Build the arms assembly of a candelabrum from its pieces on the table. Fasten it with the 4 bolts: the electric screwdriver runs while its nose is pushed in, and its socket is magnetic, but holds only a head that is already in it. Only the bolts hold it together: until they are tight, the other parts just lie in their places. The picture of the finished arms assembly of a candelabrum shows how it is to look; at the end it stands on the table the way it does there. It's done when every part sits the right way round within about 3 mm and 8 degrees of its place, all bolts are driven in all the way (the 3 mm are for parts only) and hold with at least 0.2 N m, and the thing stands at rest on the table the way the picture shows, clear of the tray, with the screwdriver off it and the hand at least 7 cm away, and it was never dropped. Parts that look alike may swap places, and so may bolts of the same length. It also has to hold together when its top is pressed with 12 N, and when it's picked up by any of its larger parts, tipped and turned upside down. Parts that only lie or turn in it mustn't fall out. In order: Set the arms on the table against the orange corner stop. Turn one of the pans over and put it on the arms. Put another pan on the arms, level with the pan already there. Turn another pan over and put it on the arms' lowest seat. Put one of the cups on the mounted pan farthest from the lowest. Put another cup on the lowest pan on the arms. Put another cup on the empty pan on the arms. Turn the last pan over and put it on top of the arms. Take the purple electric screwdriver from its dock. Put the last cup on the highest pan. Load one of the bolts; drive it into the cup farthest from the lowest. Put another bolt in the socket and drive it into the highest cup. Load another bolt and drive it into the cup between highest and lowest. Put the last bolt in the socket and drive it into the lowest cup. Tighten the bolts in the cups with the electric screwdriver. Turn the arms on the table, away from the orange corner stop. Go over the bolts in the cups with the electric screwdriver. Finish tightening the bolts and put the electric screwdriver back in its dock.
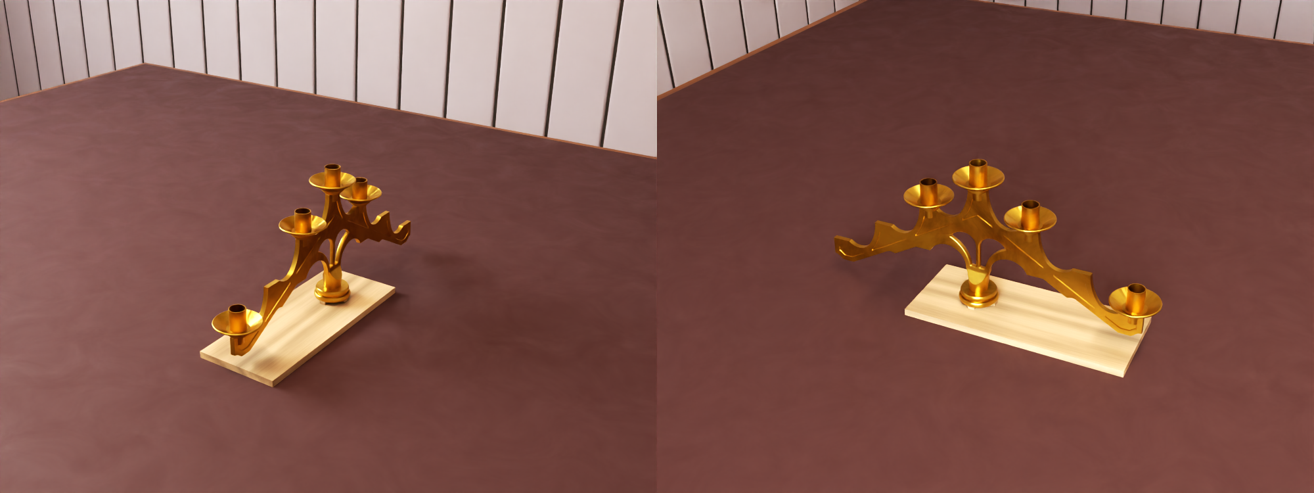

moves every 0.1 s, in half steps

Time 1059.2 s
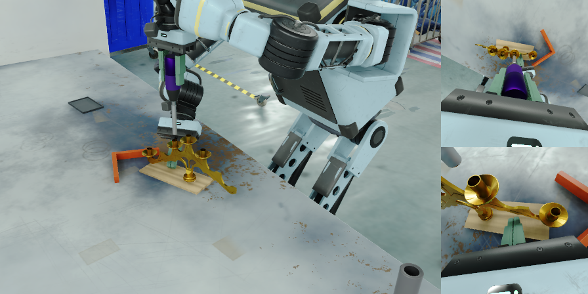C529 R467670526482570431403500526000e459641639 L470608521499600499420500560036e532574479

hold
hold
hold
hold
hold
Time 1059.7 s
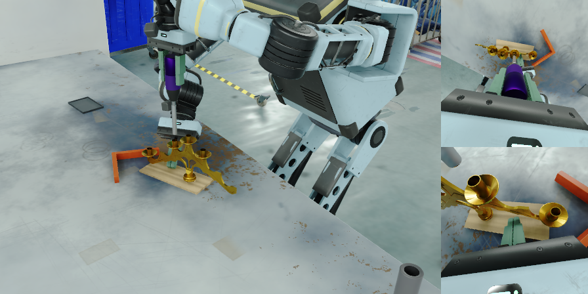C529 R467670526482570431403500526000e459641639 L470608521499600499420500560036e532574479

hold
hold
hold
hold
hold
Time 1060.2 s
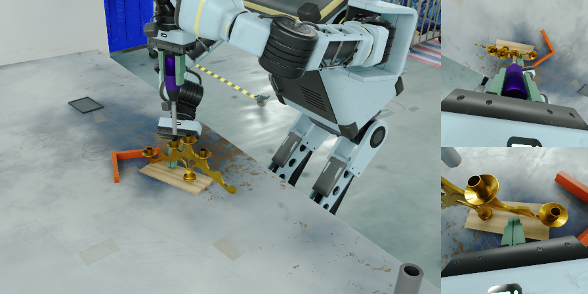C529 R467670526482570431403500526000e459641639 L470608521499600499420500560036e532574479

hold
hold
hold
hold
hold
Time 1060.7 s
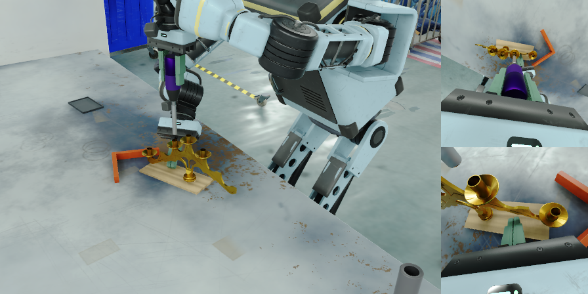C529 R467670526482570431403500526000e459641639 L470608521499600499420500560036e532574479

hold
hold
hold
hold
hold
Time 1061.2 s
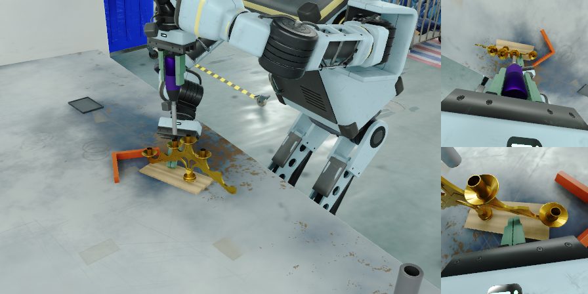C529 R467670526482570431403500526000e459641639 L470608521499600499420500560036e532574479

hold
hold
hold
hold
hold
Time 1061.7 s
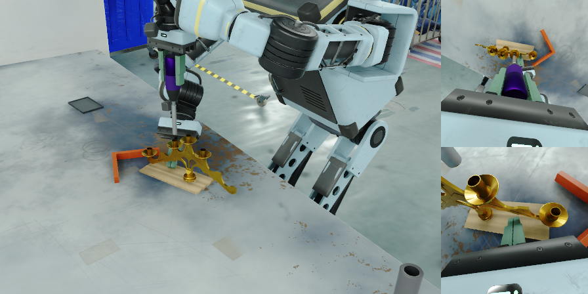C529 R467670526482570431403500526000e459641639 L470608521499600499420500560036e532574479

hold
hold
hold
hold
hold
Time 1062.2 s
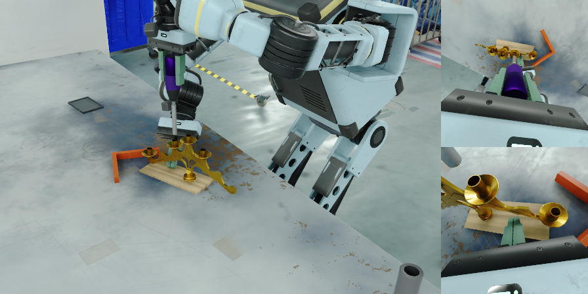C529 R467670526482570431403500526000e459641639 L470608521499600499420500560036e532574479

hold
hold
hold
hold
hold
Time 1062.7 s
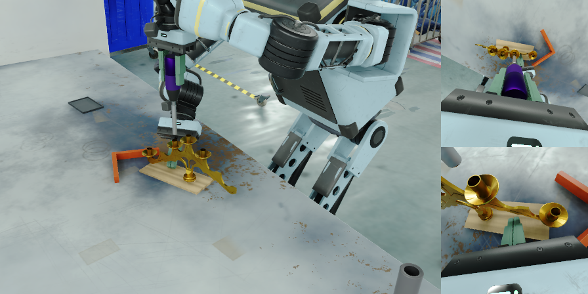C529 R467670526482570431403500526000e459641639 L470608521499600499420500560036e532574479

hold
hold
hold
hold
hold
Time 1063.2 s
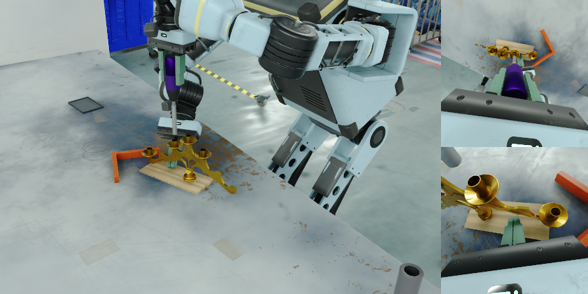C529 R467670526482570431403500526000e459641639 L470608521499600499420500560036e532574479

hold
hold
hold
hold
hold
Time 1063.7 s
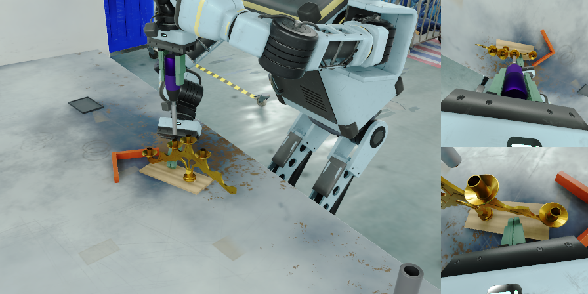C529 R467670526482570431403500526000e459641639 L470608521499600499420500560036e532574479

hold
hold
hold
hold
hold
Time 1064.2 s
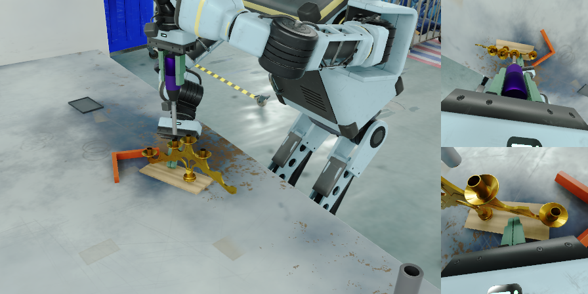C529 R467670526482570431403500526000e459641639 L470608521499600499420500560036e532574479

hold
hold
hold
hold
hold
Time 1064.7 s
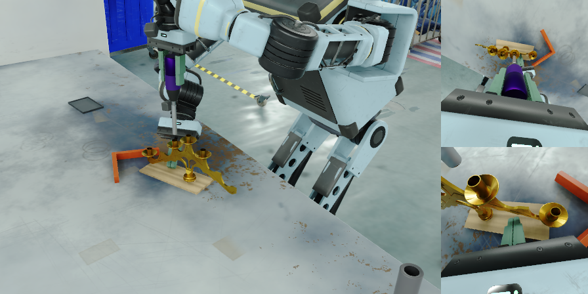C529 R467670526482570431403500526000e459641639 L470608521499600499420500560036e532574479

hold
hold
L499498498
R499508503 L506492492
R499498503 L516486486e518480485
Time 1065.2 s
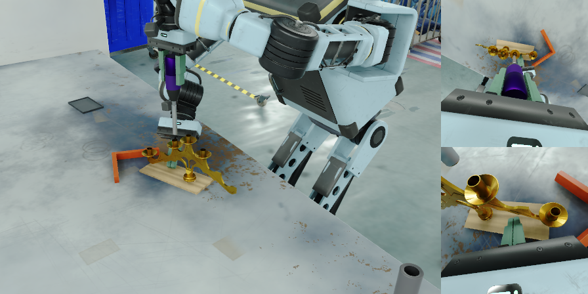C529 R467670526482570431403500526000e459641639 L471608520500600499420501560036e532574478

R501478504498500501500 L531476479e534460476
R506454504491500503500e492498509 L540470474e546450472
R516442509481500506500 L535476480500498500500e541462478
R522436516473500509500e503520533 L527484485e527478487
R519422513465500509500
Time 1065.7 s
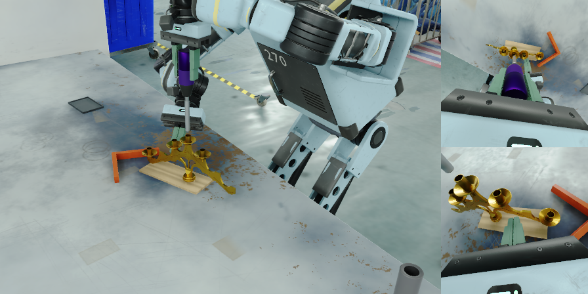C529 R469661528480563425403500526000e459641644 L479603515499600499420500560036e542565473

R518428504465500509500 L504496499
R509440491471500508500
R497444480475500508500 L499498498
R496460480481500506500e502504493
R497476486489500504500
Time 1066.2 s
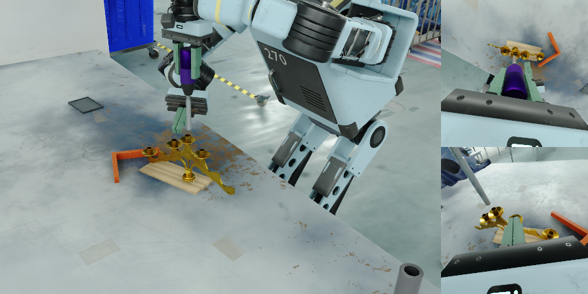C529 R472643527476538411403500526000e462644647 L480602514500600498420501560036e542564472

R499488492494500502500
hold
hold
hold
hold
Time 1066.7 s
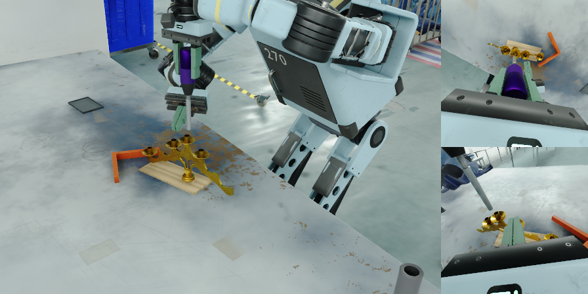C529 R472641525476534409403500526000e462644646 L480602514499600498420501560036e542564473

hold
hold
hold
hold
hold
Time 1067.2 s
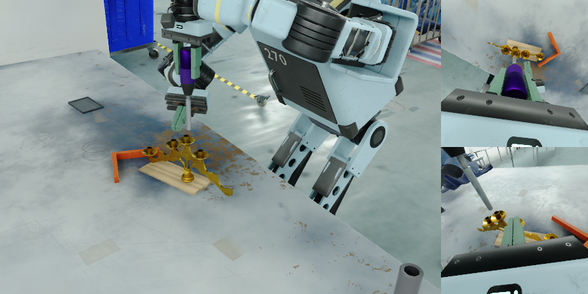C529 R472641525476534409403500526000e462644646 L480602514500600498420501560036e542564473

hold
hold
hold
hold
hold
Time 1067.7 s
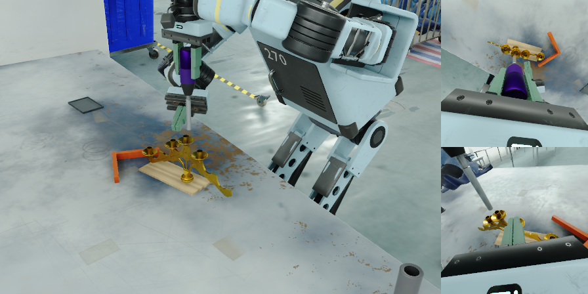C529 R472641525476534409403500526000e462644646 L480602514500600498420501560036e542564473

hold
hold
hold
hold
hold
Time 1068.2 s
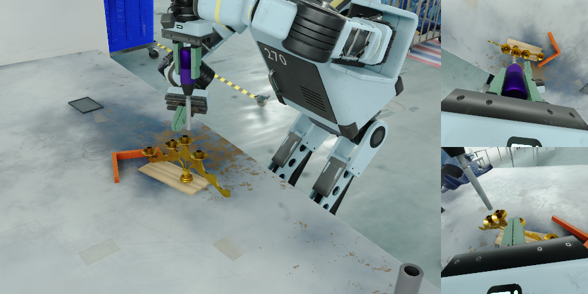C529 R472641525476534409403500526000e462644646 L480602514500600498420501560036e542564473

hold
hold
hold
hold
hold
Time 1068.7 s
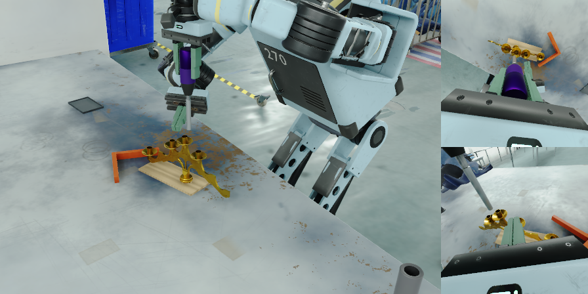C529 R472641525476534409403500526000e462644646 L480602514500600498420501560036e542564473

hold
hold
hold
hold
hold
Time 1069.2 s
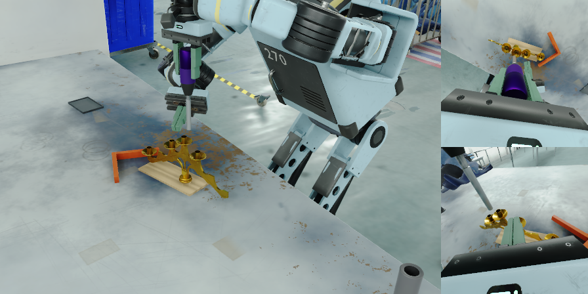C529 R472641525476534409403500526000e462644646 L480602514500600498420501560036e542564473

hold
hold
hold
hold
hold
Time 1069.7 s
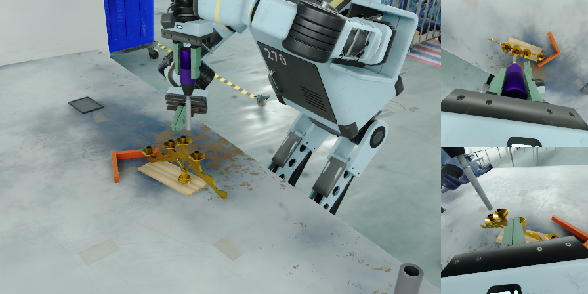C529 R472641525476534409403500526000e462644646 L480602514500600498420501560036e542564473

hold
hold
hold
hold
hold
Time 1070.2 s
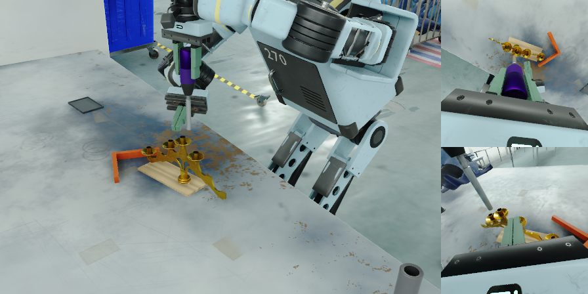C529 R472641525476534409403500526000e462644646 L480602514500600498420501560036e542564473

hold
hold
hold
hold
hold
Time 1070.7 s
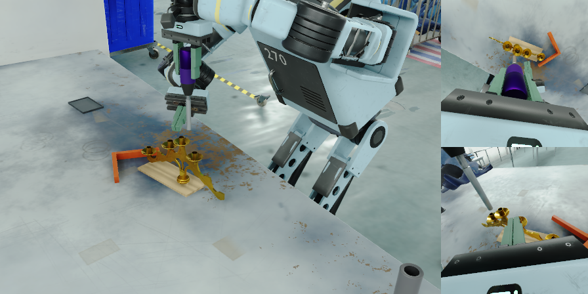C529 R472641525476534409403500526000e462644646 L480602514500600498420501560036e542564473

hold
hold
hold
hold
hold
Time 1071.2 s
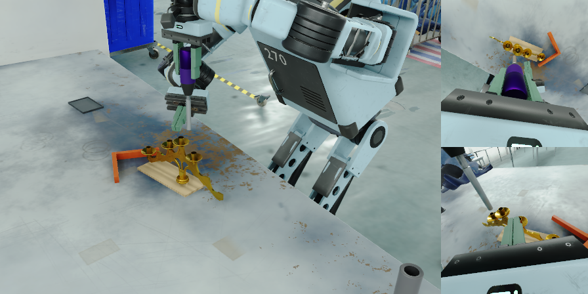C529 R472641525476534409403500526000e462644646 L480602514500600498420501560036e542564473

hold
hold
hold
hold
hold
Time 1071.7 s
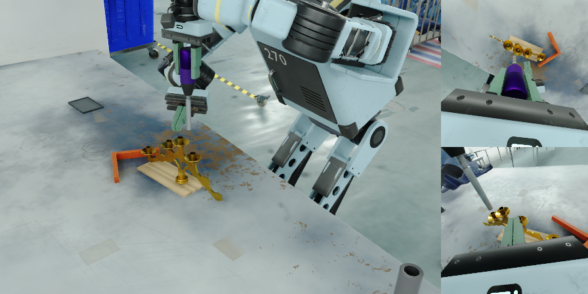C529 R472641525476534409403500526000e462644646 L480602514500600498420501560036e542564473

hold
hold
hold
hold
hold
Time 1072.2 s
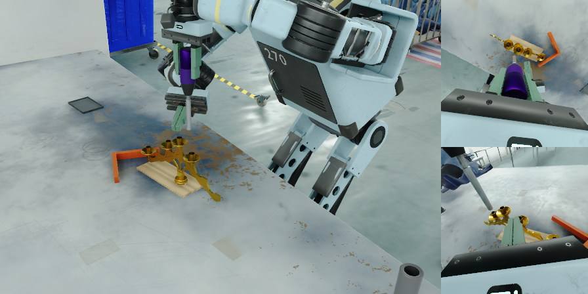C529 R472641525476534409403500526000e462644646 L480602514500600498420501560036e542564473

hold
hold
hold
hold
hold
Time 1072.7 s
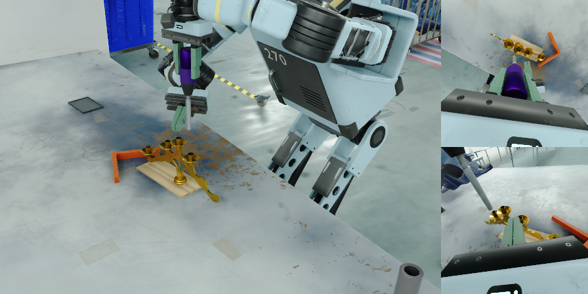C529 R472641525476534409403500526000e462644646 L480602514500600498420501560036e542564473

hold
hold
hold
hold
hold
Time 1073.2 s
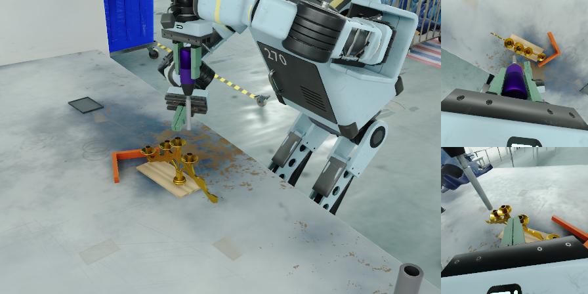C529 R472641525476534409403500526000e462644646 L480602514500600498420501560036e542564473

hold
hold
hold
hold
hold
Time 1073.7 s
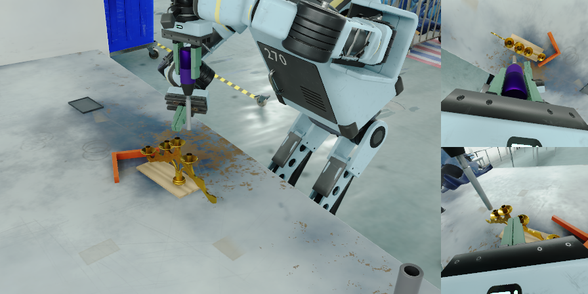C529 R472641525476534409403500526000e462644646 L480602514500600498420501560036e542564473

hold
hold
hold
hold
hold
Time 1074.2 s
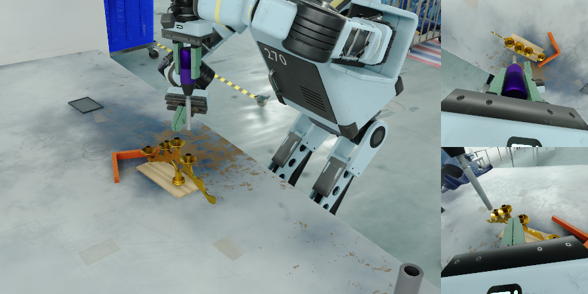C529 R472641525476534409403500526000e462644646 L480602514500600498420501560036e542564473

hold
hold
hold
hold
hold
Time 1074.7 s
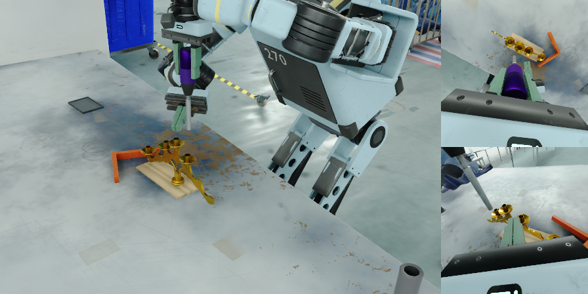C529 R472641525476534409403500526000e462644646 L480602514500600498420501560036e542564473

hold
hold
hold
hold
hold
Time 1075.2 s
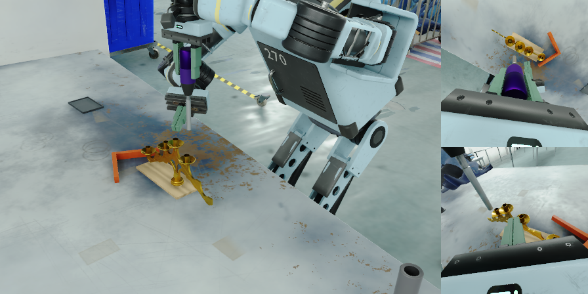C529 R472641525476534409403500526000e462644646 L480602514500600498420501560036e542564473

hold
hold
hold
hold
hold
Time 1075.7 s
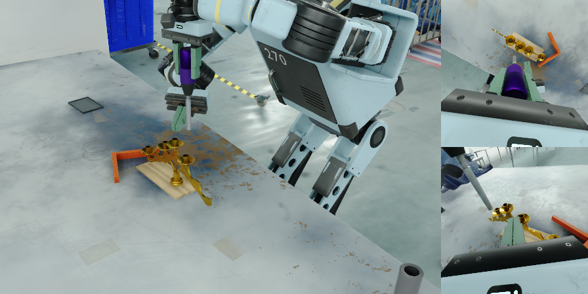C529 R472641525476534409403500526000e462644646 L480602514500600498420501560036e542564473

hold
hold
hold
hold
hold
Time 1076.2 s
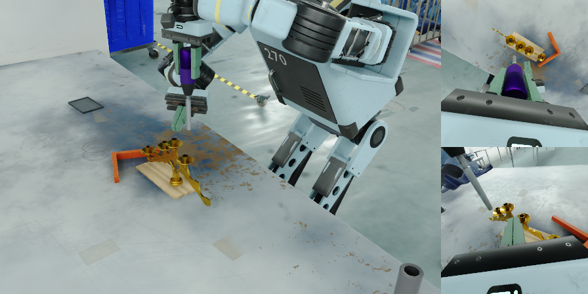C529 R472641525476534409403500526000e462644646 L480602514500600498420501560036e542564473

hold
hold
hold
hold
hold
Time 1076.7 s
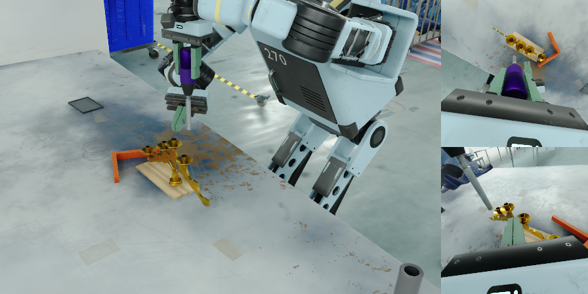C529 R472641525476534409403500526000e462644646 L480602514500600498420501560036e542564473

hold
hold
hold
hold
hold
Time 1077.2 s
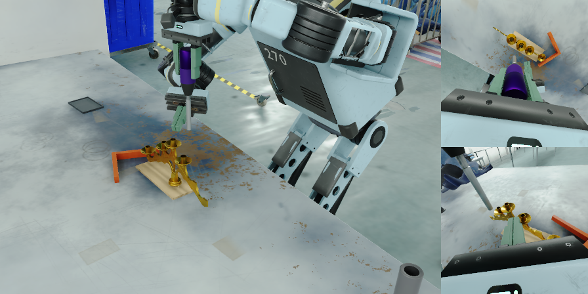C529 R472641525476534409403500526000e462644646 L480602514500600498420501560036e542564473

hold
hold
hold
hold
hold
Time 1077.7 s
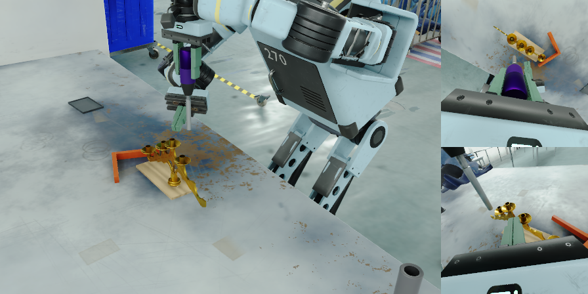C529 R472641525476534409403500526000e462644646 L480602514500600498420501560036e542564473

hold
hold
hold
hold
hold
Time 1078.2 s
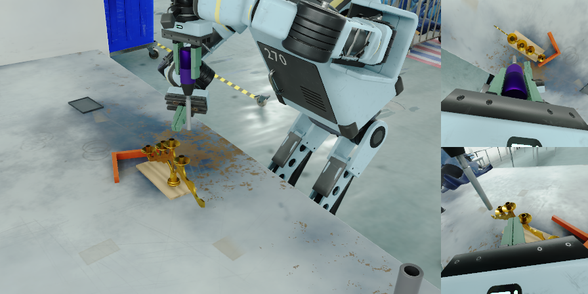C529 R472641525476534409403500526000e462644646 L480602514500600498420501560036e542564473

hold
hold
hold
hold
hold
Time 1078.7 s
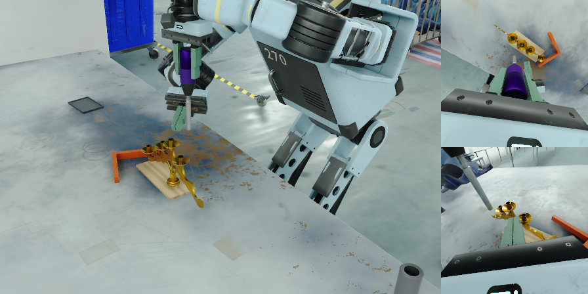C529 R472641525476534409403500526000e462644646 L480602514500600498420501560036e542564473

hold
hold
hold
hold
hold
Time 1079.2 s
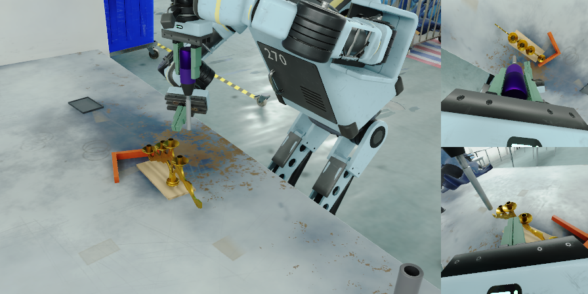C529 R472641525476534409403500526000e462644646 L480602514500600498420501560036e542564473

hold
hold
hold
hold
hold
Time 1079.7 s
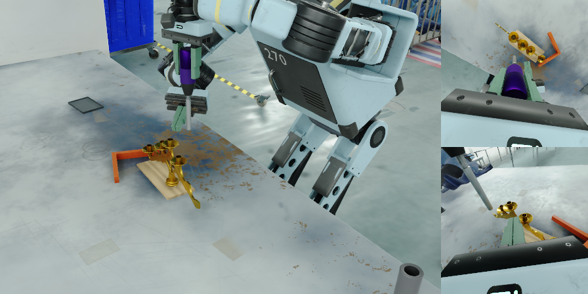C529 R472641525476534409403500526000e462644646 L480602514500600498420501560036e542564473

hold
hold
hold
hold
hold
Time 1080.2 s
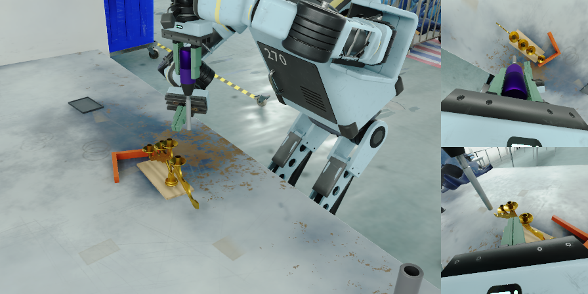C529 R472641525476534409403500526000e462644646 L480602514500600498420501560036e542564473

hold
hold
hold
hold
hold
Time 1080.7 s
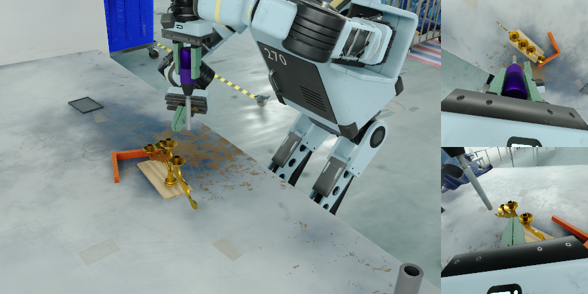C529 R472641525476534409403500526000e462644646 L480602514500600498420501560036e542564473

hold
hold
hold
hold
hold
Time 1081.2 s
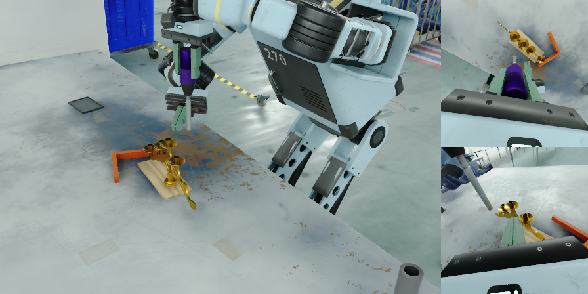C529 R472641525476534409403500526000e462644646 L480602514500600498420501560036e542564473

hold
hold
hold
hold
hold
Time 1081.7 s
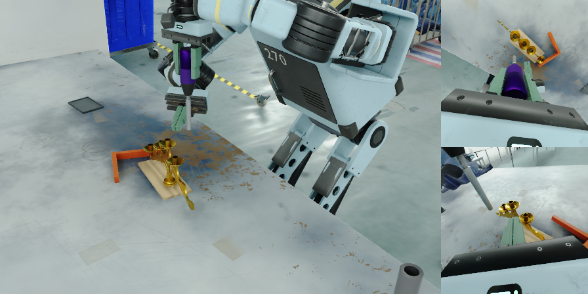C529 R472641525476534409403500526000e462644646 L480602514500600498420501560036e542564473

hold
hold
hold
hold
hold
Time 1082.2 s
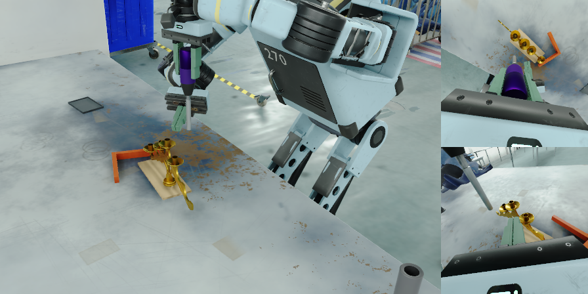C529 R472641525476534409403500526000e462644646 L480602514500600498420501560036e542564473

hold
hold
hold
hold
hold
